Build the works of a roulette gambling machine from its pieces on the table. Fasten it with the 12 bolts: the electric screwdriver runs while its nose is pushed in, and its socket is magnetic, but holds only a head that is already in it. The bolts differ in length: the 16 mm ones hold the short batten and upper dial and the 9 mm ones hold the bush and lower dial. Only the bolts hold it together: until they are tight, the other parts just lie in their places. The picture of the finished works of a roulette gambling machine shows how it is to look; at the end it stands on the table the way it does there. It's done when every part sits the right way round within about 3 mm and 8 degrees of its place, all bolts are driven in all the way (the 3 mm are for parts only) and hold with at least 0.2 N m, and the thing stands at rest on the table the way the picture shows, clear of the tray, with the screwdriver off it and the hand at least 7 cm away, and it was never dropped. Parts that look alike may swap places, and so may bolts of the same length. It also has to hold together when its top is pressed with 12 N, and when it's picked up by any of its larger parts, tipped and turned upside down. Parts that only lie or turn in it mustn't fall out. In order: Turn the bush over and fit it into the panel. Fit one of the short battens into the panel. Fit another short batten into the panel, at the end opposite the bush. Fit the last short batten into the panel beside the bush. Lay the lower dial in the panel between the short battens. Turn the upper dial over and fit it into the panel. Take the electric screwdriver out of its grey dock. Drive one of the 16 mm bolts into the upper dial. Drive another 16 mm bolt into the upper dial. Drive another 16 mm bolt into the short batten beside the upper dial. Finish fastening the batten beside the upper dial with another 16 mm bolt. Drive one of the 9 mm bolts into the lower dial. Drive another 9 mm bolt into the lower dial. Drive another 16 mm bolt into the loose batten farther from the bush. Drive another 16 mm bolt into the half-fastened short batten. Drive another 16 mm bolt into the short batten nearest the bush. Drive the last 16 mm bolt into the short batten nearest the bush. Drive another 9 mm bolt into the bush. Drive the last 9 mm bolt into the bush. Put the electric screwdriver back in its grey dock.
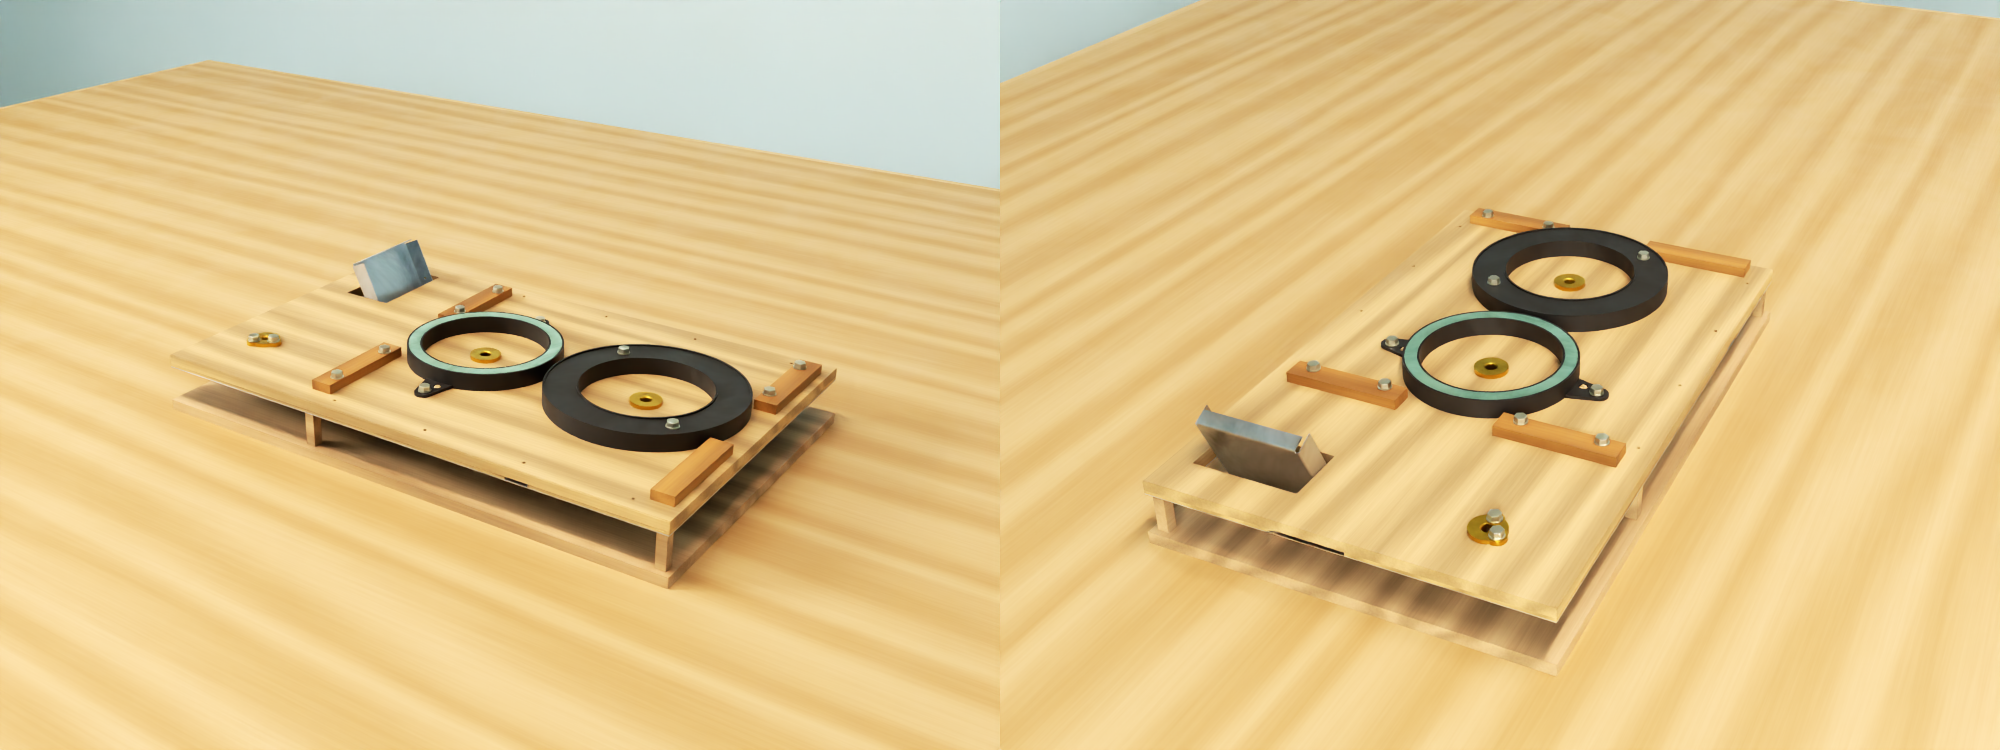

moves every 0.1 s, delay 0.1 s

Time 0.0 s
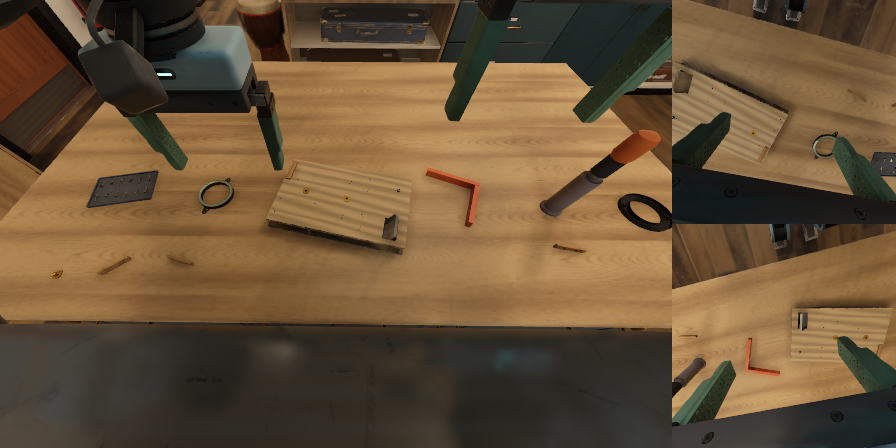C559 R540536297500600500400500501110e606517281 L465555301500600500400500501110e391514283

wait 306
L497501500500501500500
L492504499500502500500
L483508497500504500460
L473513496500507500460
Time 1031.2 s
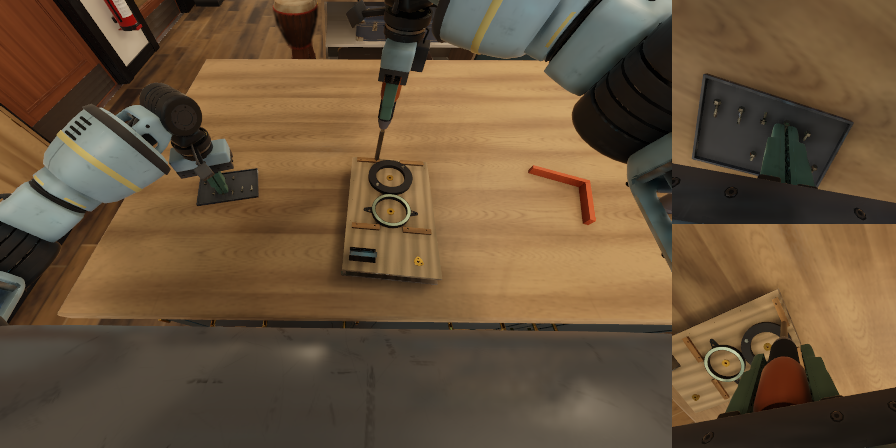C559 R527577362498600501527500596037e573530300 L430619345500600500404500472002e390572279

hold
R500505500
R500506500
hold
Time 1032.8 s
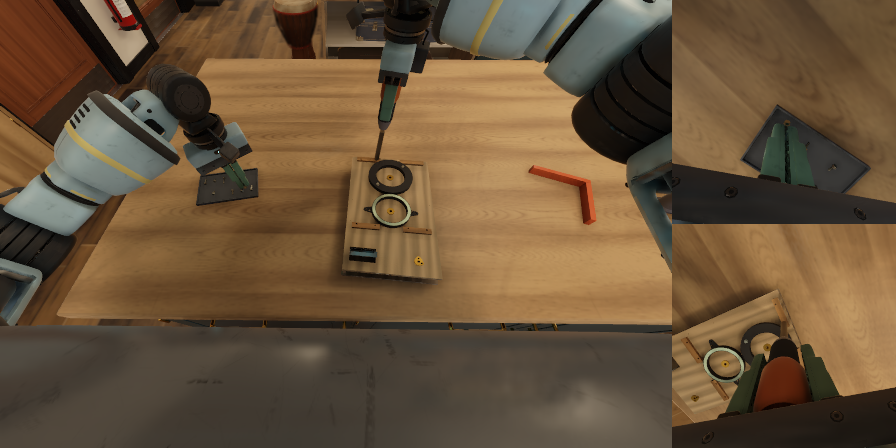C559 R527577362498600501527500596037e573531300 L456609341521598499423516438002e398575283

R500506500 L555496491493476486500
L555497492492477487500e522514502
L556497493491477487500
L554494494490478487500
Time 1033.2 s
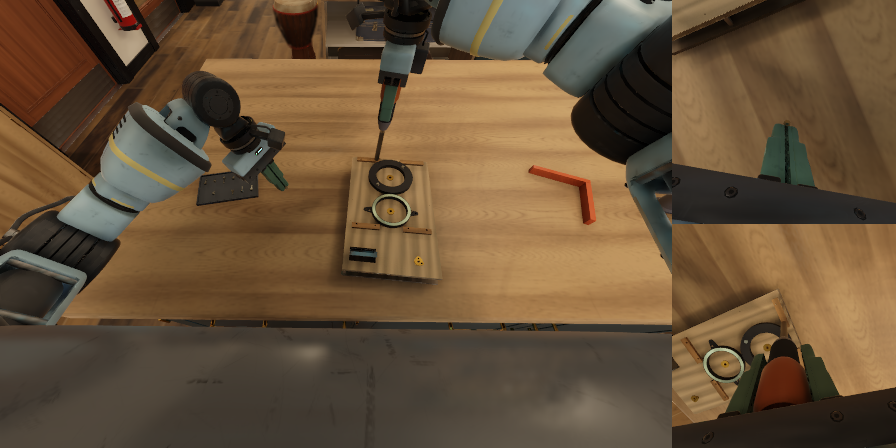C559 R527577362498600501527500596037e573531300 L477608338538593499449519416002e408581285

L553491494489478487500
R500505500 L552491493488479487500
L551495491488481487500
L544500492489484489500
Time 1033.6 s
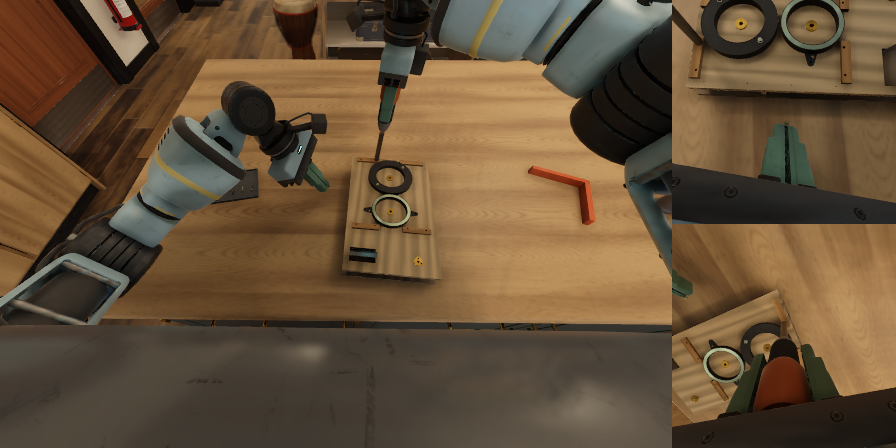C559 R527578362498600501527500596037e573531300 L501605334556583498483510402002e421589285

L534505495491488492500e517511496
R500505500 L521510498495492495500
L509513500498496498500
R500505500 L503511500
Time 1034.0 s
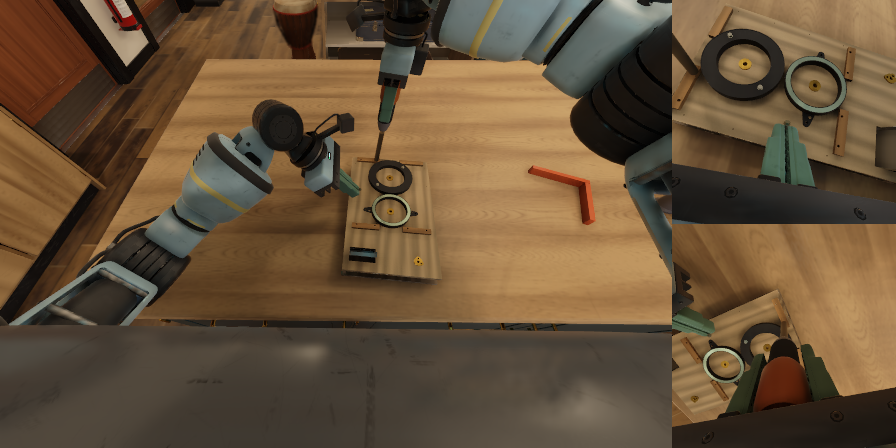C559 R527578362498600501527500596037e573531300 L513608332564577499499500400002e426593283

L501508501
L500506501500500500500
R500505500
hold
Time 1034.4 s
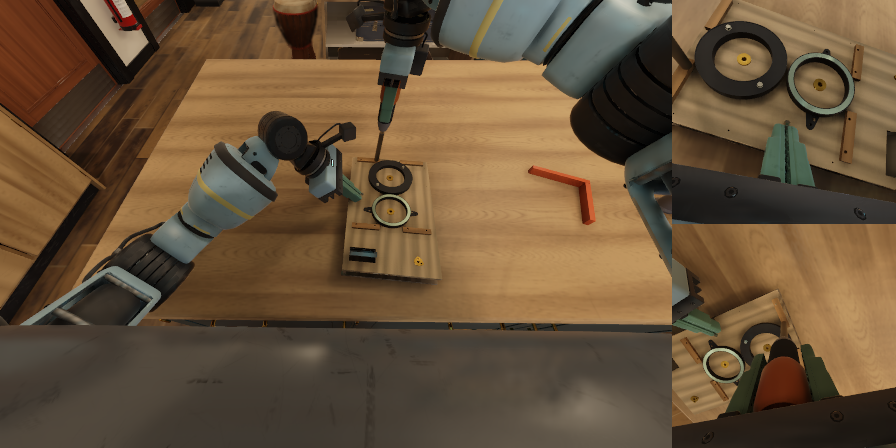C559 R527578362498600501527500596037e573531300 L514611332564576499500499400002e426594282

R500506500
hold
hold
hold
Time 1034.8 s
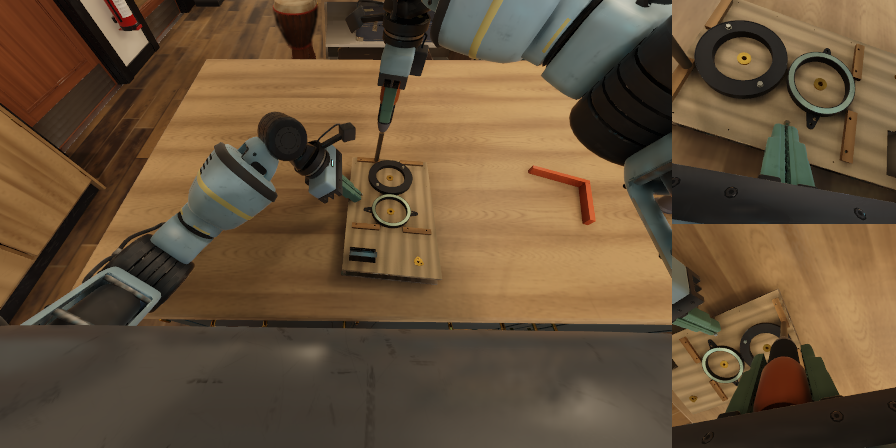C559 R527578362499600501527500596037e573531300 L514611333564576499500500400002e426594282

L500502501
L500503501
L500504500
hold
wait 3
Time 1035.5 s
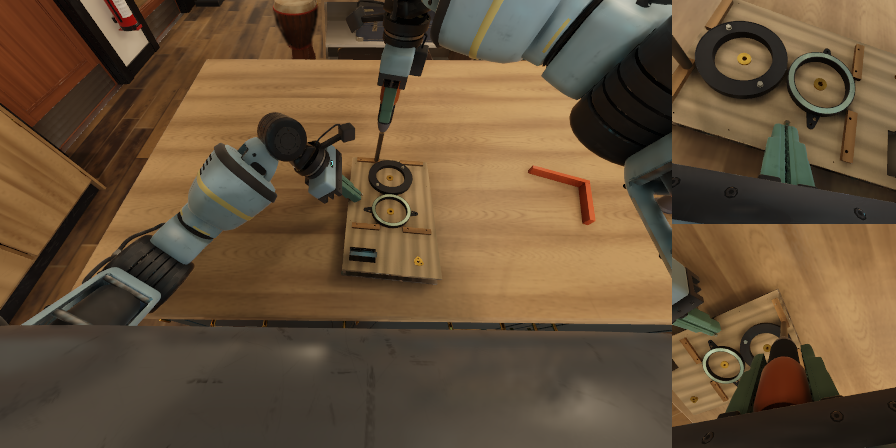C559 R527578362498600501527500596037e573531300 L514611333565576500500500400002e426594282

hold
R501502500
R501497500
R501494499
R500492499
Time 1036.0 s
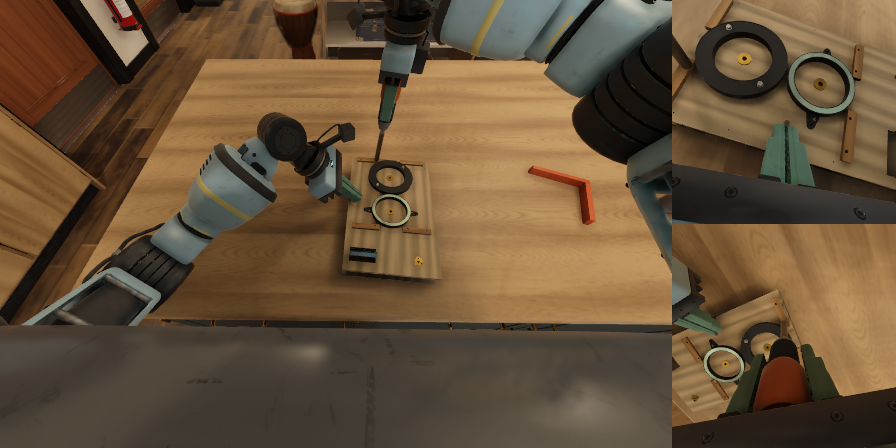C559 R527577362498600501527500596037e574531300 L514610333565576499499500400002e426594282

R500490499
hold
hold
hold
hold
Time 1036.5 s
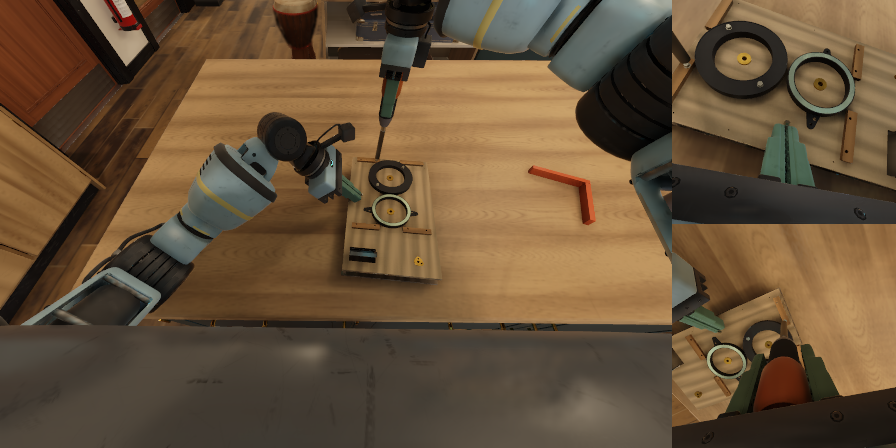C559 R527575362498600500527500596037e573530300 L514610332565576499500500400002e426594282

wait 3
R500498500 L500503500
R500496500 L500499500
R497491499 L500496500
R492485494 L500492500
R487480488 L498490500499501498500
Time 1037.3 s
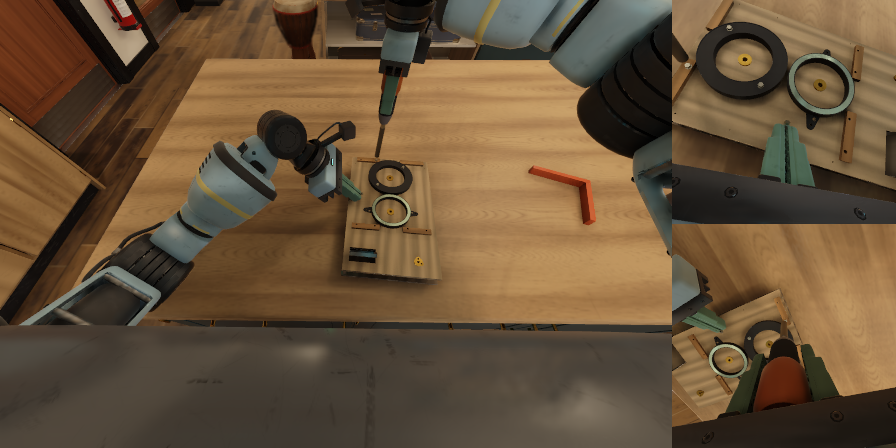C559 R526571360498600500527500596037e573528299 L514609332564577499500499400002e426593282

R481477482 L496487501498504493500
R475475478 L492484502497507487500
R472473475 L487483503495510481500
R470472473 L483483504494512475500
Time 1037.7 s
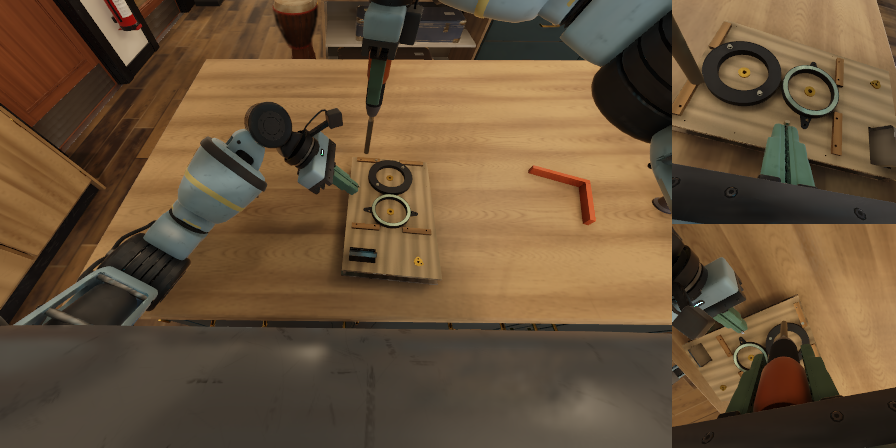C559 R514559350498600501527500596037e571522298 L509601333579559486486495401002e424593282

R468472472 L480483505494514471500
R469475474 L479483505494514470500
R473480476e485482495 L481484504494512472500
R479486480 L484487503496509478500
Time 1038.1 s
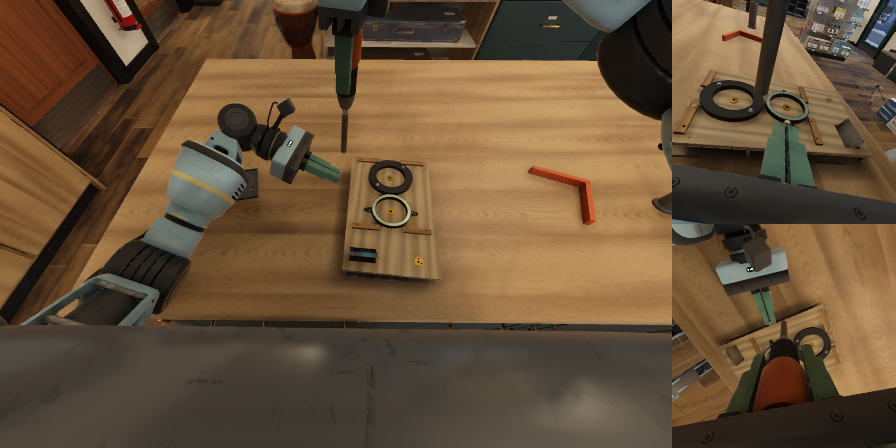C559 R501550339499600500527500596037e564515297 L500594336592519466466497406002e426595281

R486493486 L489491502498506485500
R491498492 L494494501498503491500
R496503497
R498504499 L500500500
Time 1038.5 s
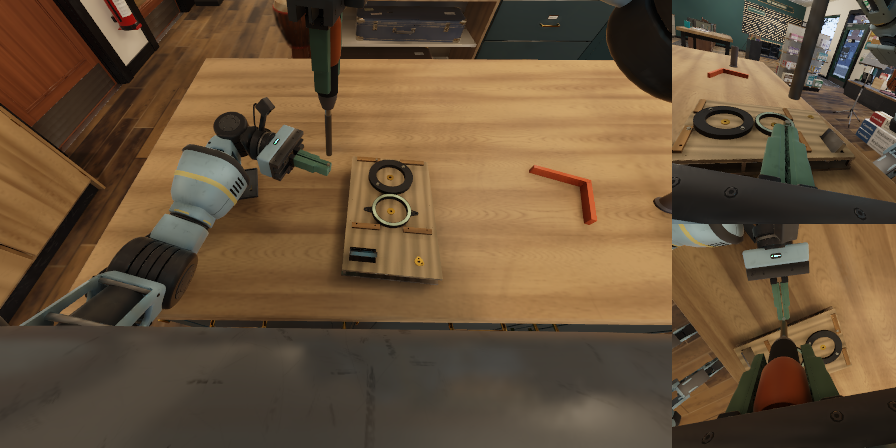C559 R498549336498600500527500596037e562513296 L498591336592508462462499407002e428594282

hold
hold
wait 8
L500499500
L500497500
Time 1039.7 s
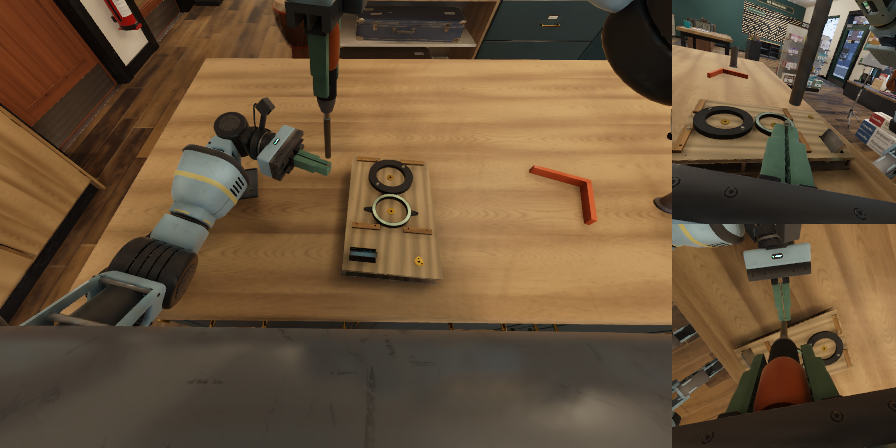C559 R498549336498600500527500596037e562513296 L498591336592508462462499407002e429594282

L500494499
L500492499
R500499500 L500492499
L501493500
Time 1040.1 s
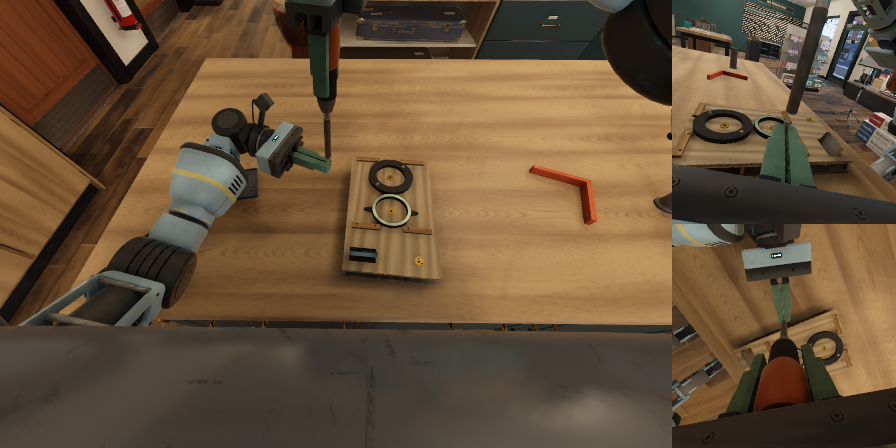C559 R498549336498600500527500596037e562513296 L498588335592508462462499407002e428594282

L501495500
hold
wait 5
L499499500
L499497500
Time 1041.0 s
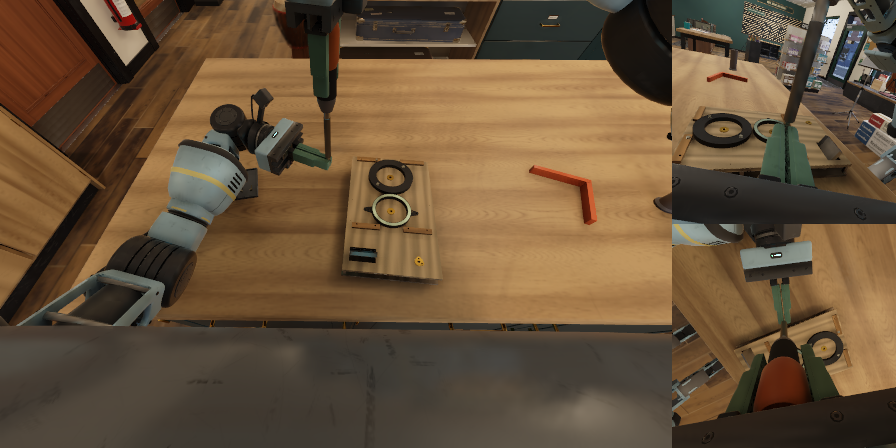C559 R498549336498600500527500596037e562513296 L498587335592508462462499407002e428593282

L499495499
L500494499
L500492500
L500490500
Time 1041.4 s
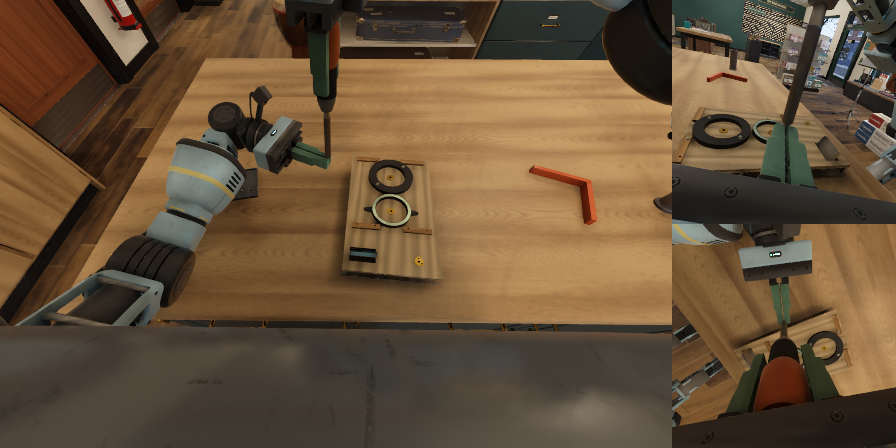C559 R498549336498600500527500596037e562513296 L498586335592509462462499407002e428593283

hold
hold
L500500500
L500504500
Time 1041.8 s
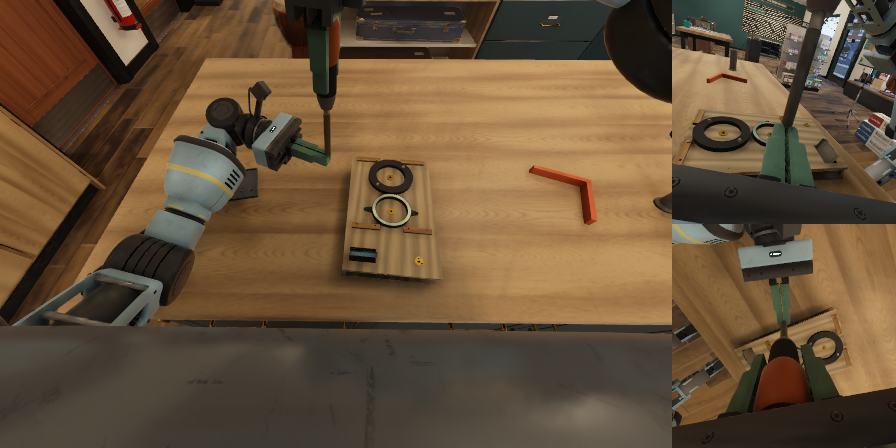C559 R498548336498600500527500596037e562513296 L498584335592509462462499407002e428593283

L500504499
hold
L500501500
hold
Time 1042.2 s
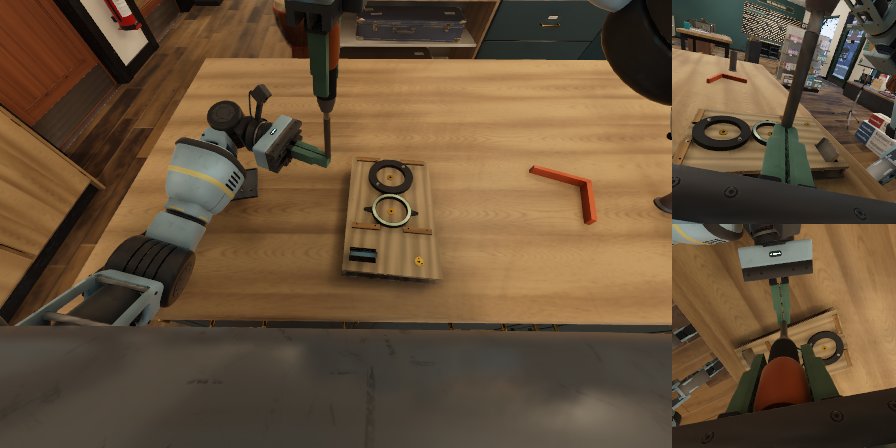C559 R498549336498600500527501596037e562513296 L498585335592508462462499407001e428593282

hold
hold
L500501500500501500515
L500501500500501500510
L500500499500500500500
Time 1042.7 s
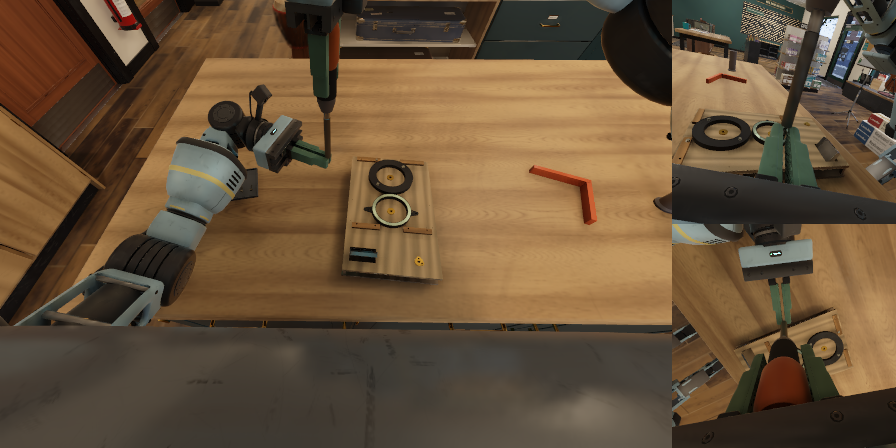C559 R498549336498600500527500596037e562514296 L498586335592508462462499408012e428593283

L500500499
L499500500
R500496501 L496500501
R500494501 L493499502
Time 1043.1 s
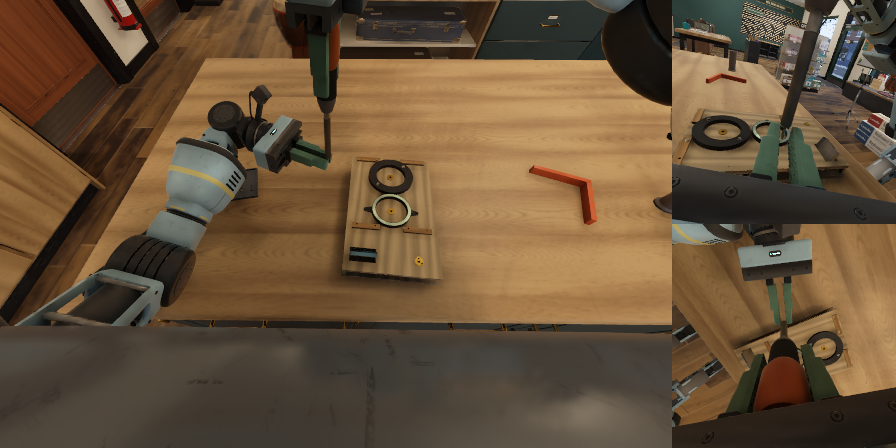C559 R498549336498600500527500596037e562513296 L497586335592508462462499408011e428593283

R500492501 L492499503
R501491502 L491499504502500501500
R505493506 L485502505506501504500
R509497510 L479506507511502508500
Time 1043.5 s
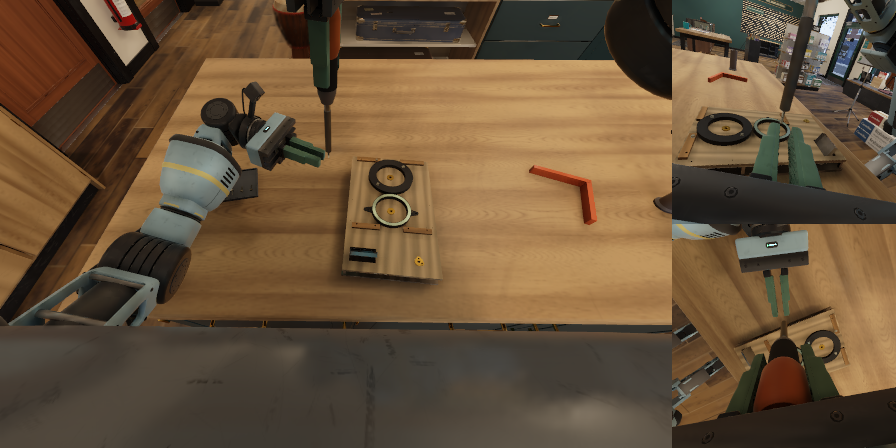C559 R499546337498600500527500596037e561512296 L493586337592512462461502408011e425591284

R513505514 L473511510518503512500
R515512517 L467516511523505516500
R515515519 L463518512526507519500
R515514520 L462520513527509520500
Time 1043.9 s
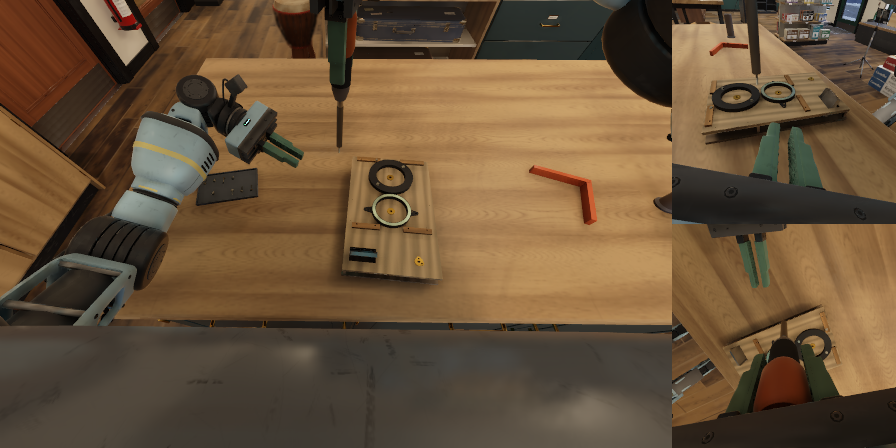C559 R505550344498600500527500596037e563515297 L479592342583544465452521415011e417583287

R516516520 L459518513527511521500e479476505
R518518521 L457516514525513522500e475472504
R517518521 L458516514524515522500
R515517520 L460519514522516522500
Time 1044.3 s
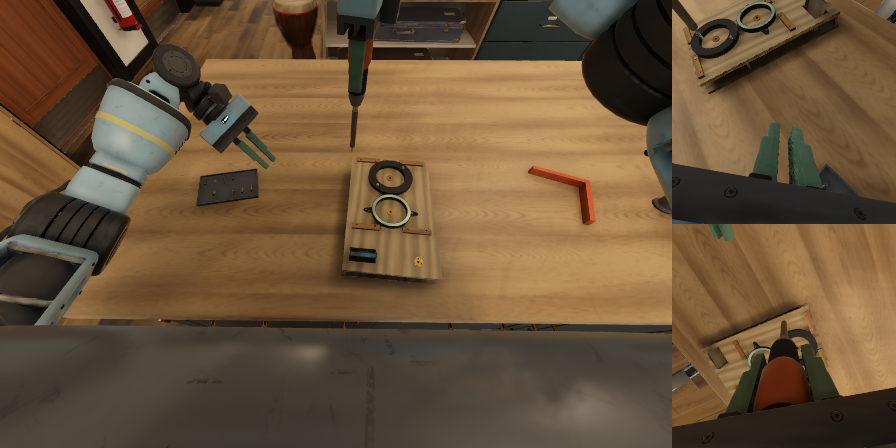C559 R512559354498600500527501596037e564520298 L461600348556579475429531437011e408573289

R514515518 L459516515521517523500
R514516517 L457514515519518524500
R511515514 L460513513516517523500e488487499
R508513510 L464513512513516522500
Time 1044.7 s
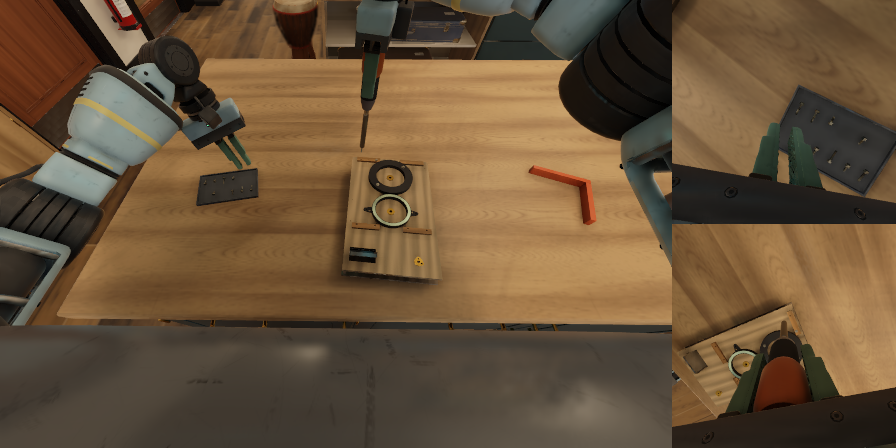C559 R518566361498600500527500596037e563524299 L442607354520597491407516467011e403567289

R504510506 L473515510509513517500
R503508504 L482516507506509512500
R501505503 L491515503504505506500
R500503501 L497512500502501502500
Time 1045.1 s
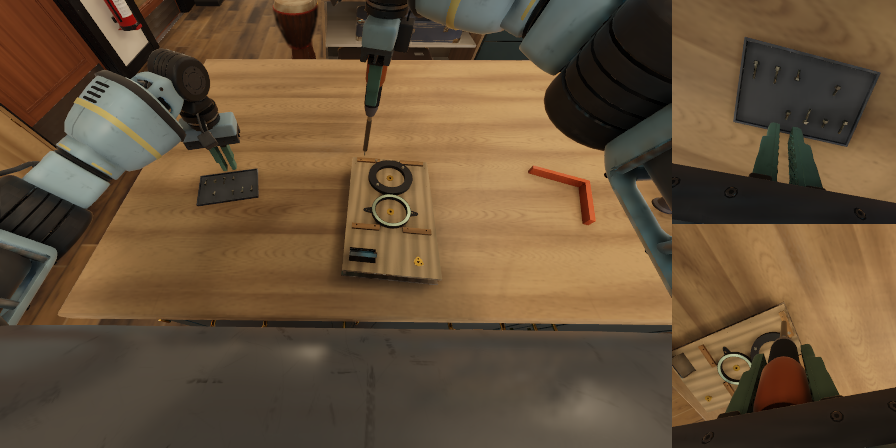C559 R520570364498600500527500596037e562526299 L434614357500600499402500482011e401568288

R500501500 L500509499
L501506499
hold
L500501500
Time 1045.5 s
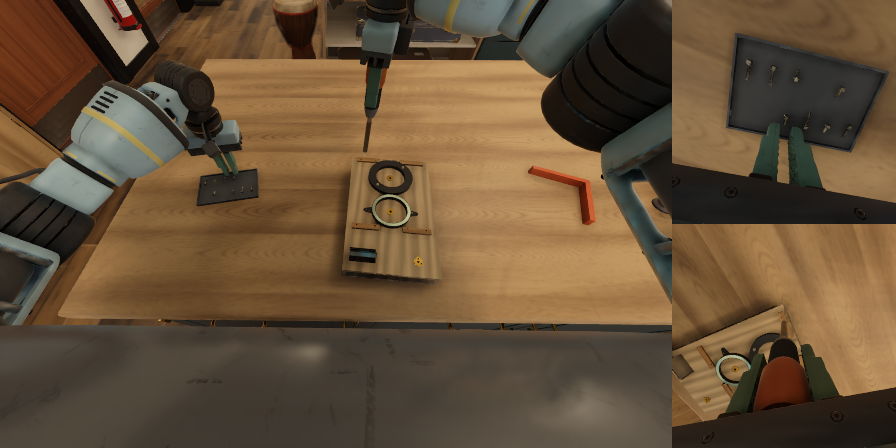C559 R520571364498600500527500596037e562527299 L434617357500600500402500482011e401569288

hold
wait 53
R498500499 L500502499500501500500
R497501499 L501504498499502500500
R496503499 L501505498
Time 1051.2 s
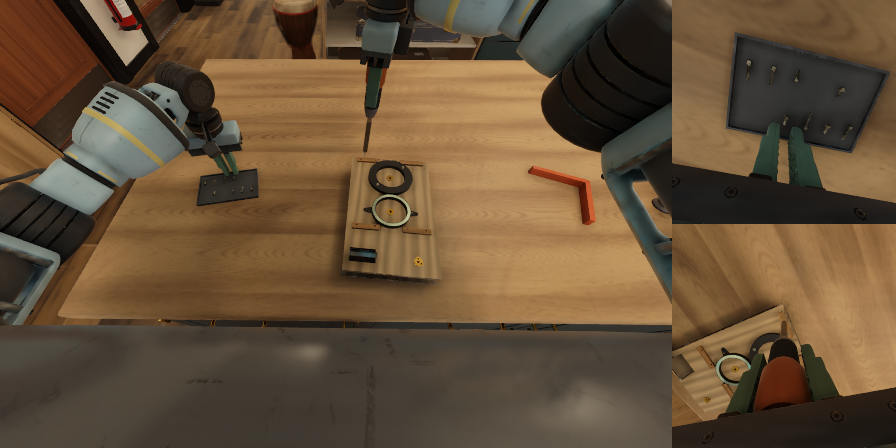C559 R519571363498600500527500596037e562527300 L434617357500600500402500483011e401569288

R497503499 L501505499500501500500
R497502498 L501506499
R498501498 L501506500
L501504500
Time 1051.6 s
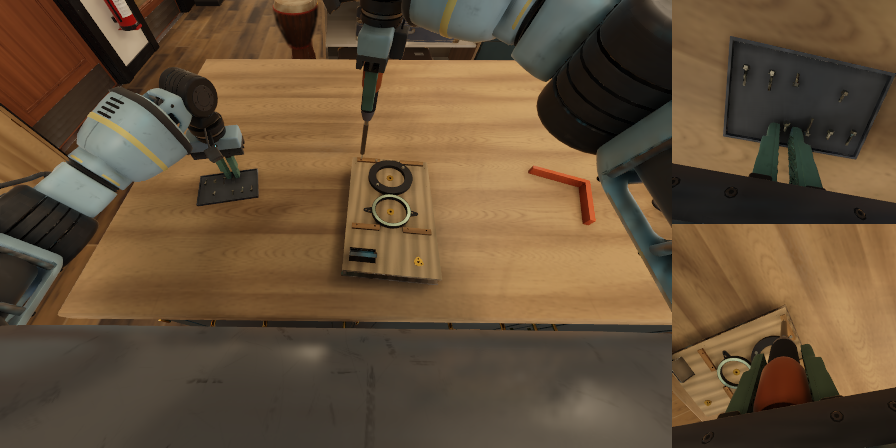C559 R518573363498600500527500596037e562527300 L434620356500600499401500484011e401570287

hold
L500503500
L500503500500500500489
hold
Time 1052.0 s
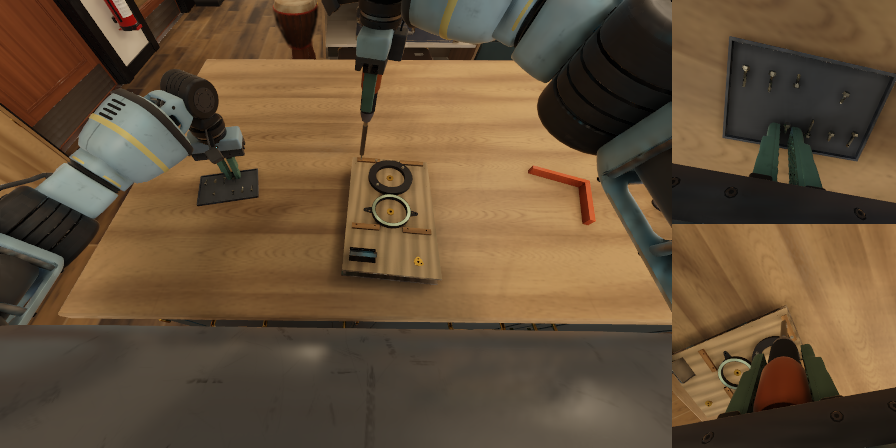C559 R518573363498600500527500596037e562528300 L434620357500600500401500484008e401571287

hold
hold
hold
hold
hold
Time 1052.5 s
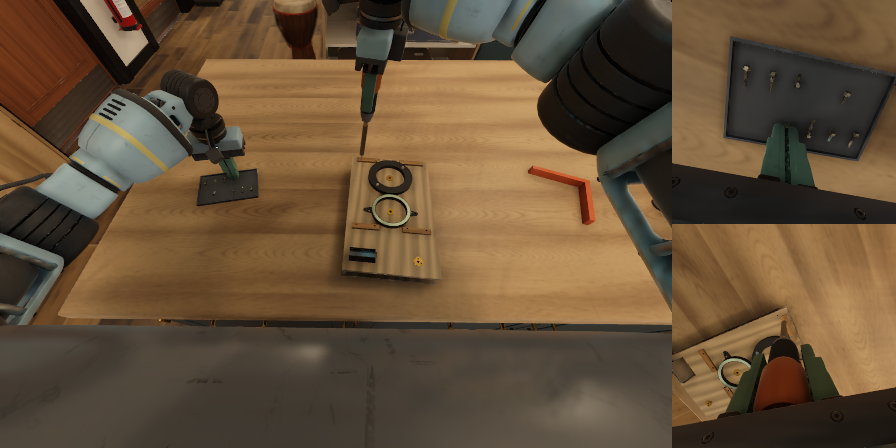C559 R518573363498600500527500596037e562528300 L434620357500600500401500484002e401571287

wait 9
R499500501
R499501501
R500502501
R501503501
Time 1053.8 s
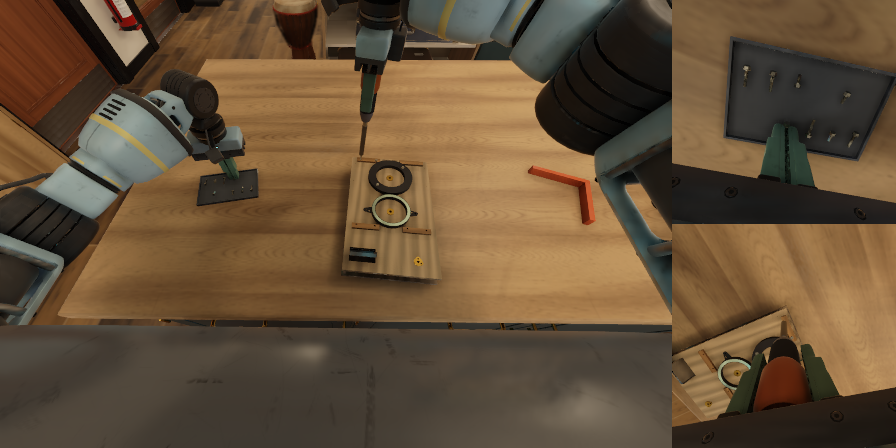C559 R517573363498600500527500596037e562528300 L434620357500600500401500484002e401571287

hold
hold
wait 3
R499500500
R499502500
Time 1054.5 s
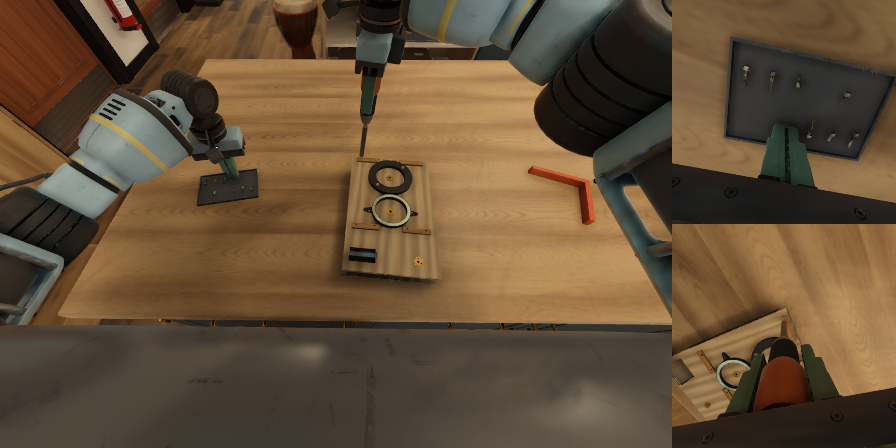C559 R518574363498600500527500596037e562528300 L434620357500600500401500484002e401571287

R500504500
R500505500
R500505500
R500505500
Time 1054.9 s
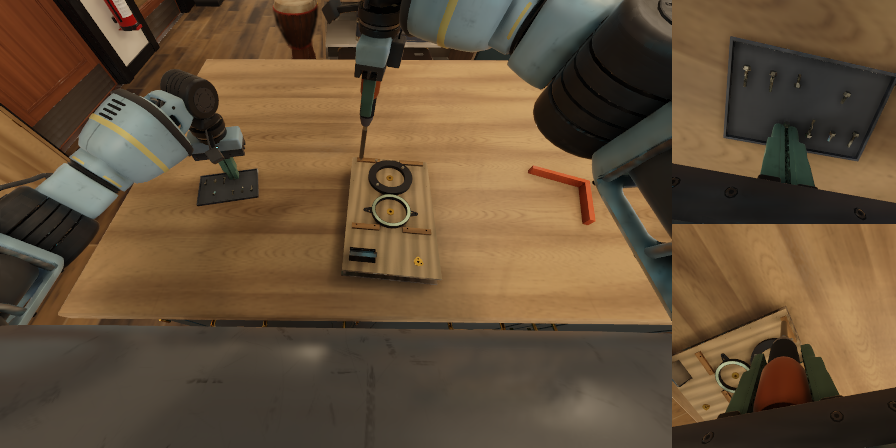C559 R518576363498600500527500596037e562529300 L434620357500600500401500484002e401571287

R500506501
hold
hold
R499505500
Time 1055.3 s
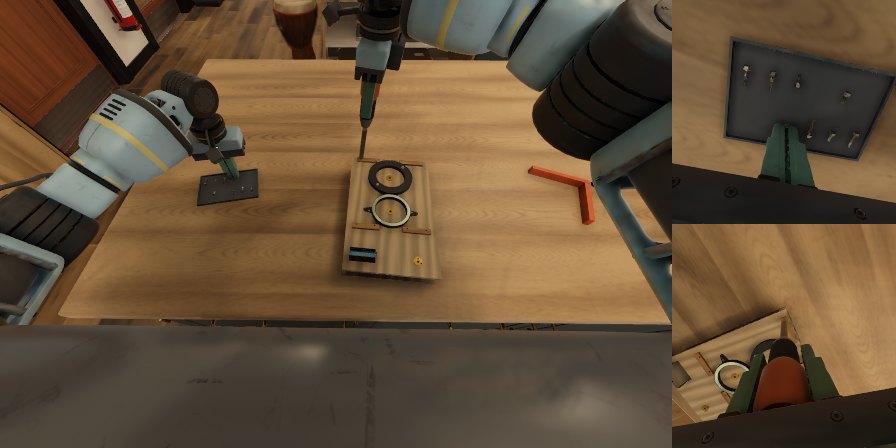C559 R518577363498600500527500596037e562530300 L434620357500600500401500484002e401571288

hold
hold
hold
hold
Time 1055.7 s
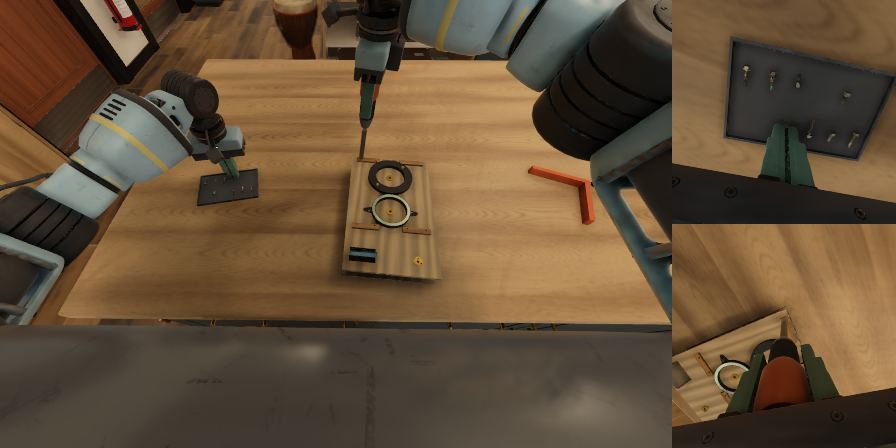C559 R518577363499600501527500596037e562530300 L434620357500600500401500484002e401571288

hold
hold
hold
R500505501
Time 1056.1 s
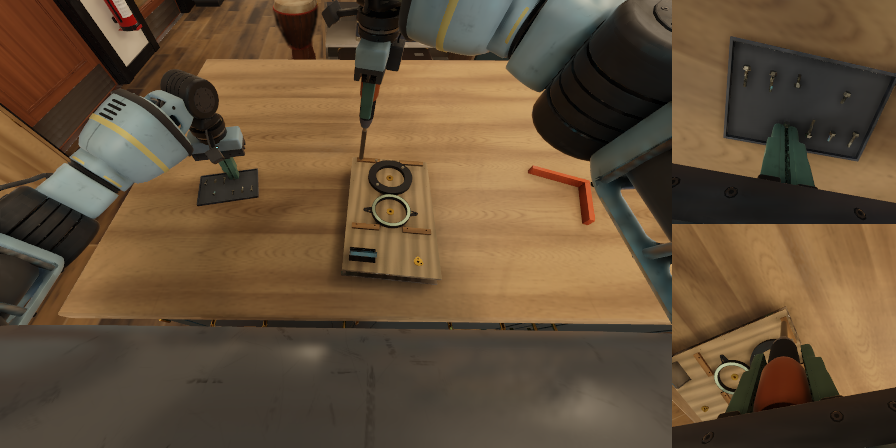C559 R518577363499600501527500596037e562530300 L434620357500600500401500484002e401571288

hold
hold
hold
R499505500 L499501500
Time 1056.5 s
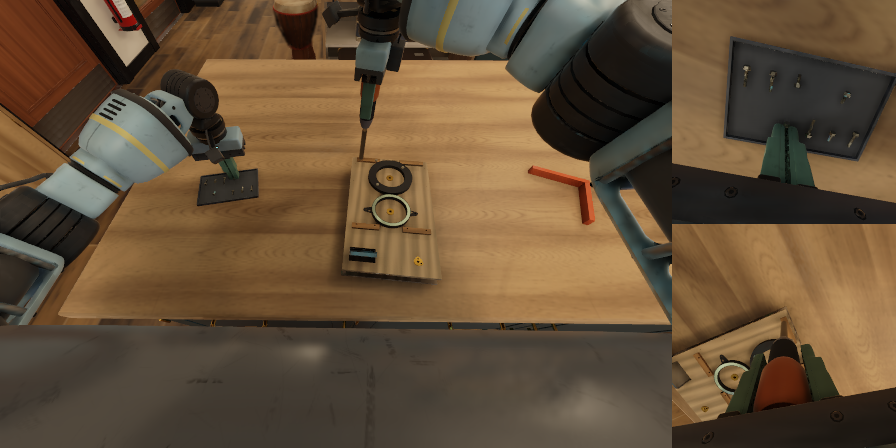C559 R518577363498600500527500596037e562530300 L434620357500600500401500484002e401571288

L499497500
L500493500
R500505500500500500500 L501490500
L507489498499497498500
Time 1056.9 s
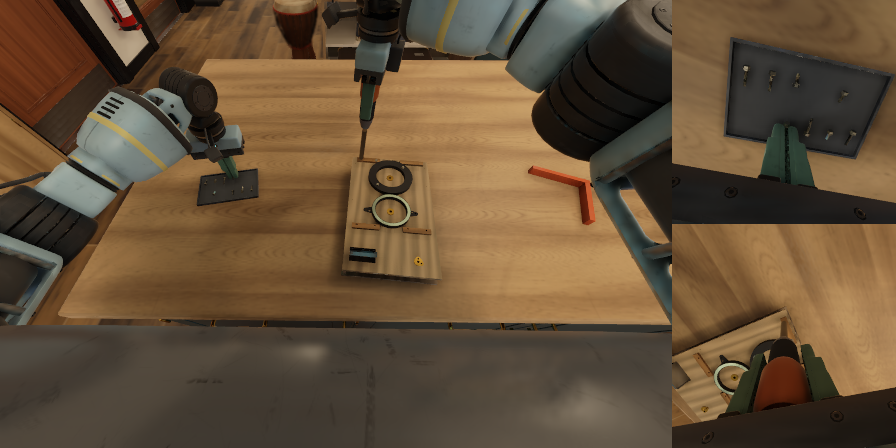C559 R518577363499600501527500596037e563530300 L434618357500600500401500484002e401570288

L515487494499492496500
L527487490499486493500
R500505501 L538490487498481490500e504507499
L547492486497477488500
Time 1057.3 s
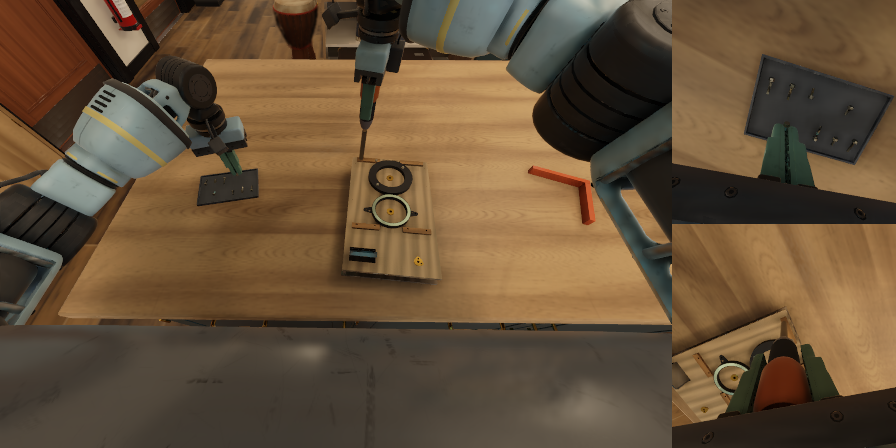C559 R518577363499600501527500596037e563530300 L443612353508600499405507469002e402571288

L553493487495475488500
R500505500 L554494486494474487500
L552495485493474487500
R500505501 L551495485492475487500e515517498
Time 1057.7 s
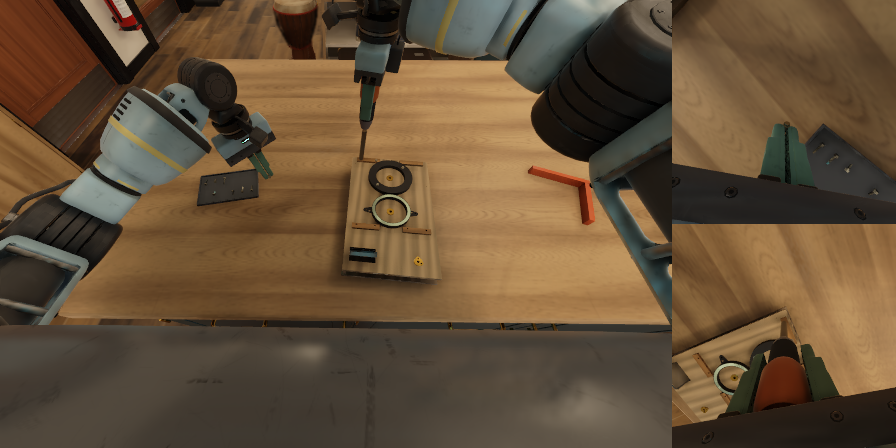C559 R518578363499600501527500596037e563530300 L466609347527596499427519435002e409578287

L553495485491475486500
L553495485489475487500
R500505500 L551494486488476487500
L550494485487477487500
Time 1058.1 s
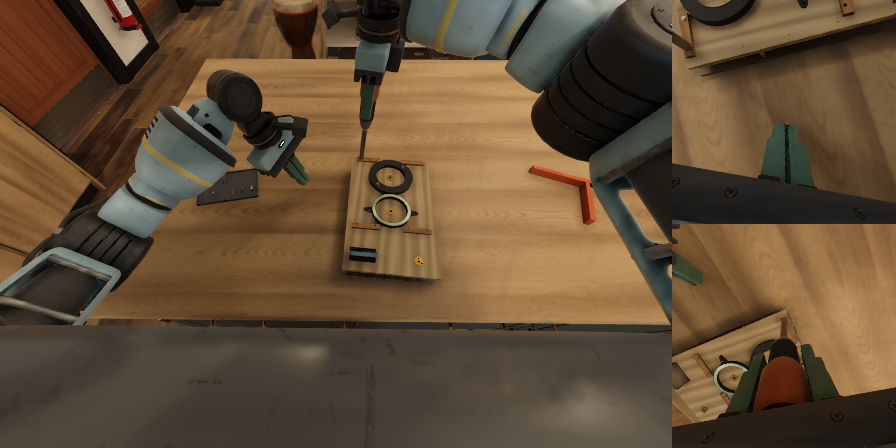C559 R518577363499600500527500596037e563530300 L489606340546589498460519410002e418586286

L550494485486478487500
L545498486488481489500
L535505488490486491500e516514491
L523510492493491494500
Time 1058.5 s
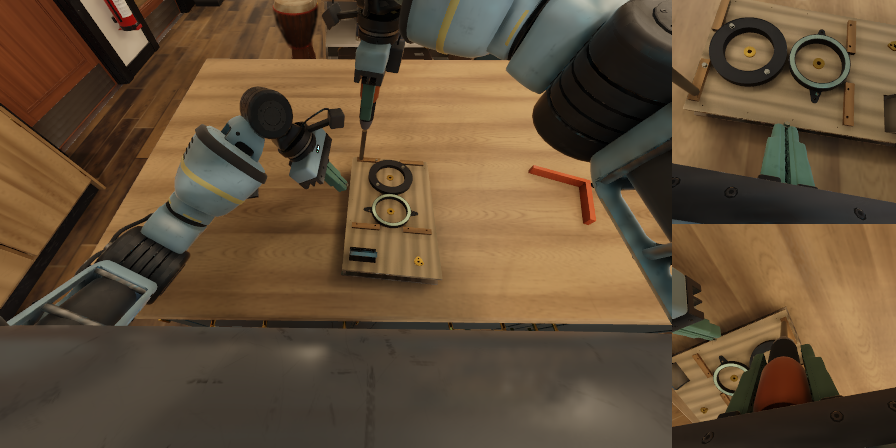C559 R518577363499600501527500596037e563530300 L509605334561579499492504400002e428593283

L512513497496495497500
R500506501 L505513499
L502510500
L500506500
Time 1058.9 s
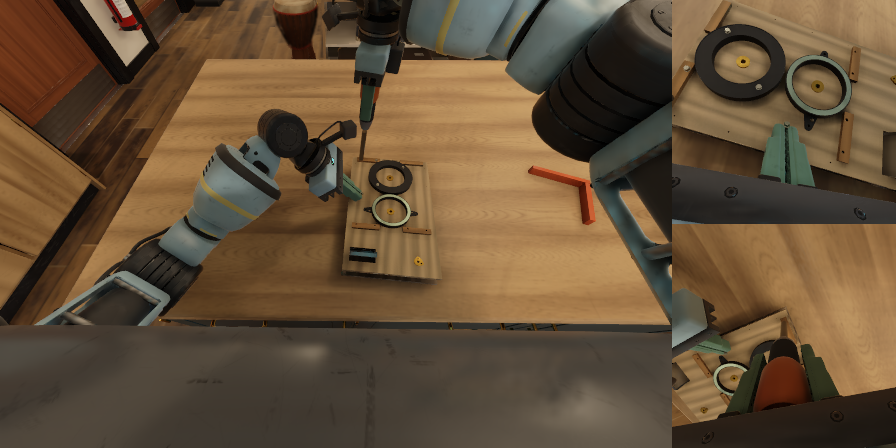C559 R518578363499600500527500596037e563530300 L514611332564576499499499400002e430596281

L500504501500500500500
hold
R500506501
hold
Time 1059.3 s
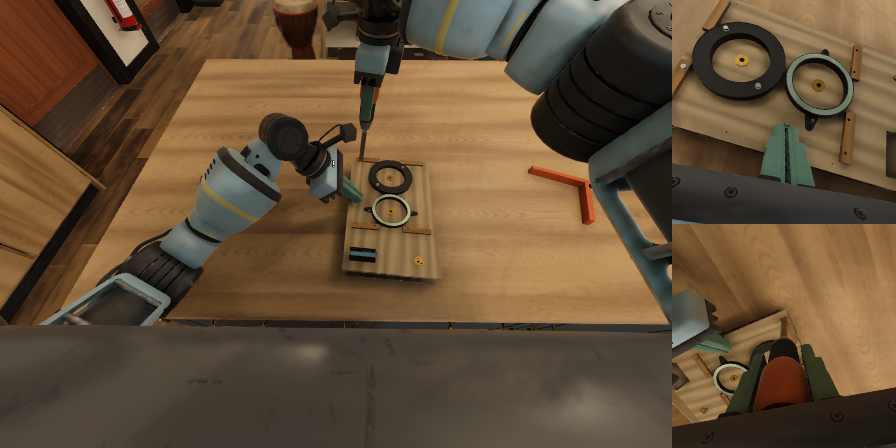C559 R518578363499600501527500596037e563530300 L514611332565576499499500400002e430596281

hold
hold
hold
hold
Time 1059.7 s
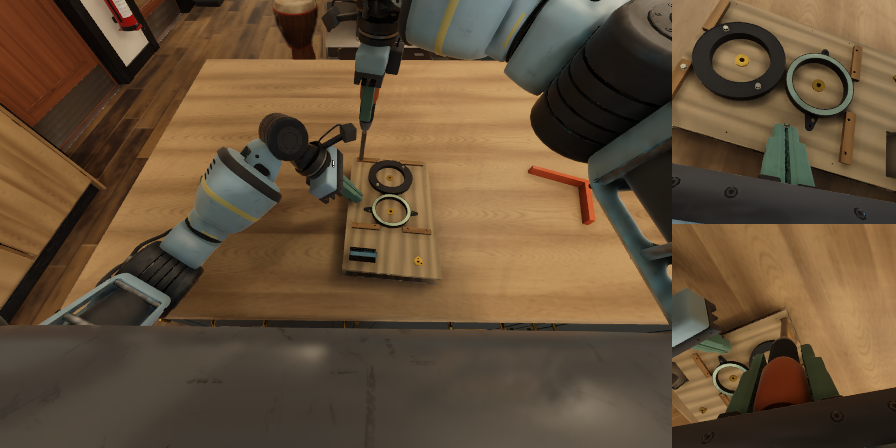C559 R518578363499600501527500596037e563530300 L514611332565576499499500400002e430596281

R500506501
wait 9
R500502501
R500497501
R500494501
